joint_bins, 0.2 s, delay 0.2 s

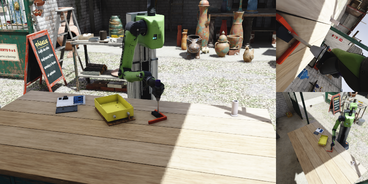R joints -1 17 108 -29 -74, 583 -300 930, 75 -65 -14, 63 76 -14, 0, tips 36 65 102, 20 35 72, 6 34 71, -9 30 67. Torso joints 717. Base. Camera 1954 -1181 1590, -82 45 -37, 49 87 -3

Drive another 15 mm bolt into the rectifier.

128 127 131 125 127 0 128 128 128 128 128 128 128 128 128 128 128 128 128 128 128 128
